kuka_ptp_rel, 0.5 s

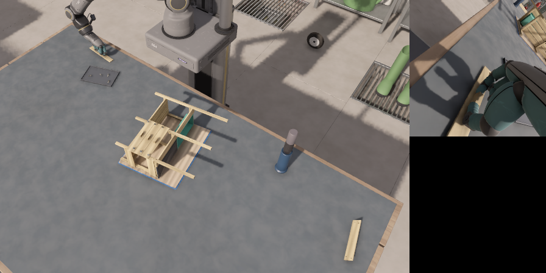R joints 46 67 -25 77 -138 -79 8, 269 -314 2, 0 -1 -100, 8 100 -1, 6, tips 14 26 90, 15 52 91, 5 38 53. Torso joints 565. Base. Camera 1034 855 1138, -48 -35 -81, -60 80 1

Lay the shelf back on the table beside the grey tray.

GRIP(14.8)
SET_thumb({thumb_x -1.2, thumb_y -9.6, thumb_z 0.8})
SET_index({index_x -1.3, index_y 8.9, index_z 1.1})
SET_middle({middle_x 0.0, middle_y 0.0, middle_z 2.1})
